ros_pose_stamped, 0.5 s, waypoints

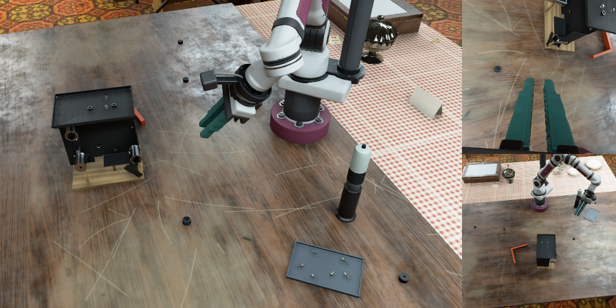R 415 -82 256, -4 -59 -81, -78 -49 40, 12. Camera 1024 250 795, -68 -31 -66, -42 91 1
pose: {position: {x: 0.4151, y: -0.0817, z: 0.2556}, orientation: {x: 0.854, y: -0.417, z: 0.115, w: 0.288}}
gripper: {position: 0.0120}

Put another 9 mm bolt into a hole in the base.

pose: {position: {x: 0.4402, y: 0.0299, z: 0.2246}, orientation: {x: 0.934, y: -0.308, z: 0.024, w: 0.180}}
